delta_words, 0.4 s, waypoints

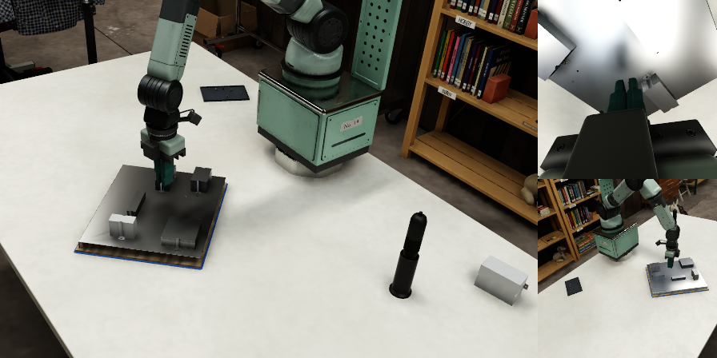R -185 831 1184, 1 100 3, -80 -1 61, 6. Camera 1687, 4 57 82, 100 -7 0

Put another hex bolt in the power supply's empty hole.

R right 39 down 9 near 159 tipaway 8 ccw 26 tipright 4 close 3
